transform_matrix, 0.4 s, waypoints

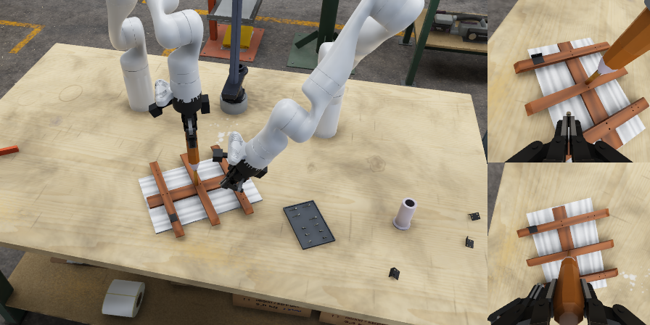R 420 -15 220, 1 1 -100, -93 -36 -1, 30. L 466 93 114, -7 -52 -85, -96 -19 19, 2. Camera 1254 307 1014, -69 -15 -71, -21 98 0
right matrix: 0.364 -0.931 0.007 0.420 -0.931 -0.364 0.009 -0.015 -0.006 -0.010 -1.000 0.220; gripper: 0.030
left matrix: 0.257 -0.964 -0.067 0.466 -0.832 -0.185 -0.524 0.093 0.492 0.191 -0.849 0.114; gripper: 0.002

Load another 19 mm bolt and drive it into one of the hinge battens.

right matrix: 0.364 -0.932 0.002 0.419 -0.932 -0.364 0.006 -0.016 -0.004 -0.004 -1.000 0.216; gripper: 0.000
left matrix: -0.074 -0.995 -0.072 0.465 -0.815 0.102 -0.571 0.091 0.575 0.016 -0.818 0.058; gripper: 0.000
